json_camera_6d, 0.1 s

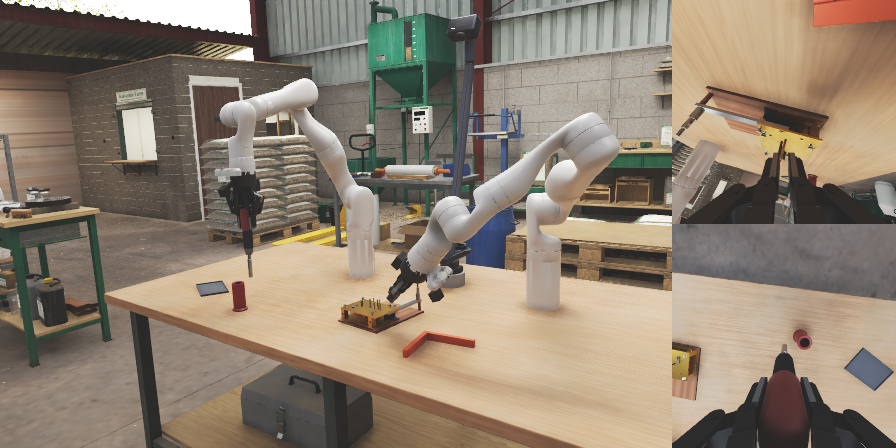R -265 -10 1575, 5 98 18, -84 -5 54, 35. L 156 184 1397, -36 63 69, -62 40 -68, 9. Camera 1297, -5 -98 -18
{"right": {"position": [-0.265, -0.010, 1.575], "rotation": [-0.540, 0.177, -0.823, -0.840, -0.055, 0.539], "gripper": 0.035}, "left": {"position": [0.156, 0.184, 1.397], "rotation": [0.703, 0.667, -0.247, -0.616, 0.397, -0.680], "gripper": 0.009}}

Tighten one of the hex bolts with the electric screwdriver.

{"right": {"position": [-0.231, -0.008, 1.557], "rotation": [-0.576, 0.175, -0.799, -0.816, -0.061, 0.575], "gripper": 0.026}, "left": {"position": [0.157, 0.193, 1.380], "rotation": [0.535, 0.821, -0.201, -0.730, 0.329, -0.600], "gripper": 0.008}}
